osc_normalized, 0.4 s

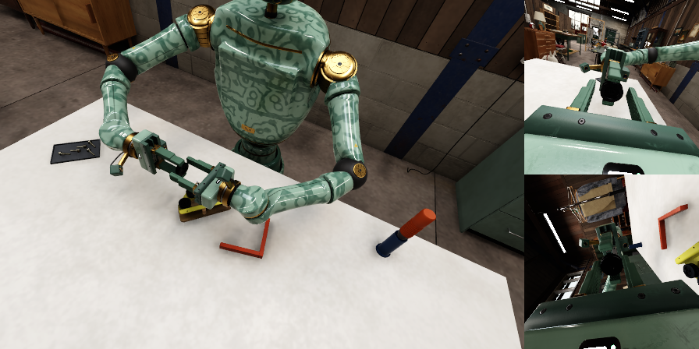R 543 -4 222, 0 100 -1, 0 -1 -100, 37. L 542 7 223, 0 -100 0, -100 0 0, 56. Base. Camera 852 313 711, -63 -19 -75, -44 89 14

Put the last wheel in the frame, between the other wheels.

[0.000, 0.000, 0.000, 0.000, 0.000, 0.000, 0.55, -0.001, -0.003, -0.001, 0.000, 0.000, 0.000, 0.55, 0.000, 0.000, 0.000]
